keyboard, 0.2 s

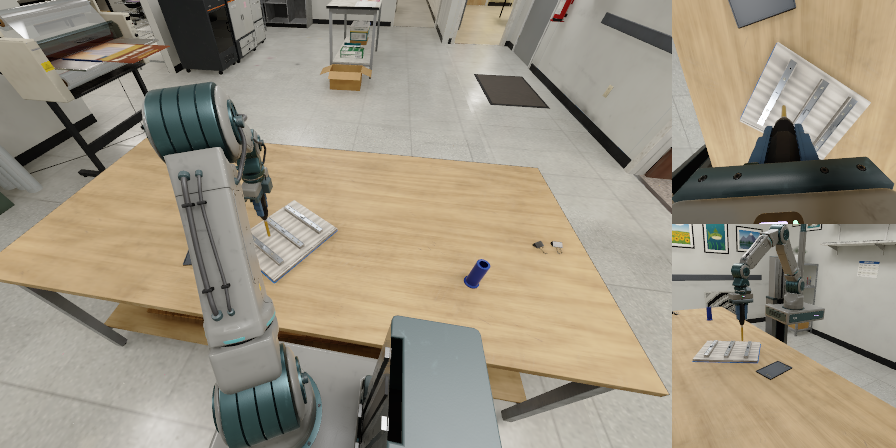R -232 585 617, 0 100 0, 12 0 99, 29. Base. Head -80 47. Camera 785, 0 73 68, 100 0 0

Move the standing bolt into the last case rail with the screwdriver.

> a29 f8 w7 q4 x10
